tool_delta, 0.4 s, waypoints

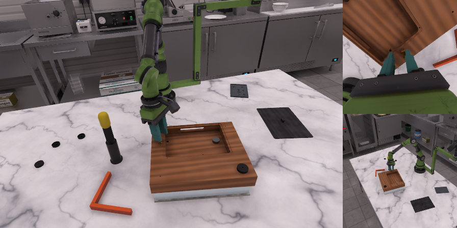R -63 463 530, 10 99 -5, -48 0 -88, 31. Camera 592, -3 58 81, 100 5 0

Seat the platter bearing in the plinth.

R505501504499465500500
